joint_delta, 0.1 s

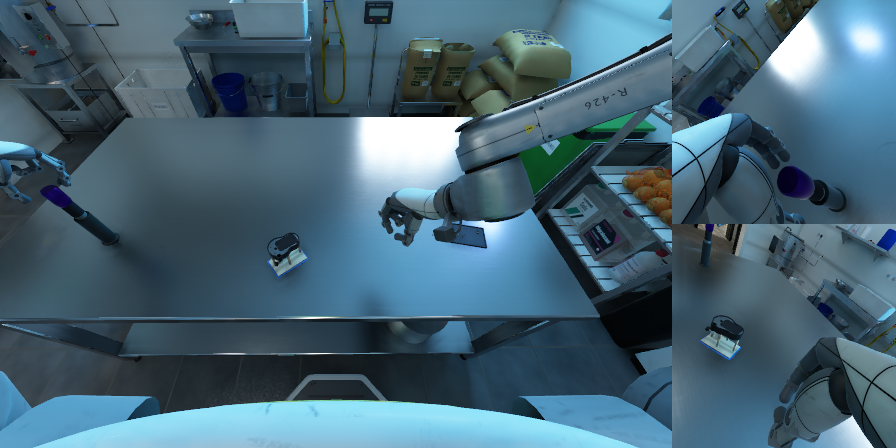R joints 111 66 -120 134 -135 29 -96, 449 -127 202, -4 10 -99, 79 61 2, 0, tips 18 39 122, 19 62 124, 6 47 80, -11 43 72. L joints 71 92 -107 53 -26 52 111, 570 715 221, -12 7 -99, -93 34 14, 62, tips 12 -12 133, 25 -90 135, 6 -90 135, -11 -44 72. Torso joints 720. Base. Head 0 52. Camera 130 2 651, 61 0 -79, 0 -100 0

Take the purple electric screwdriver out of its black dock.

Rt500501500i500500500m500500500r500500500 L452484511502533466472501t500500500i500500500m500500500r500500500 B500500500
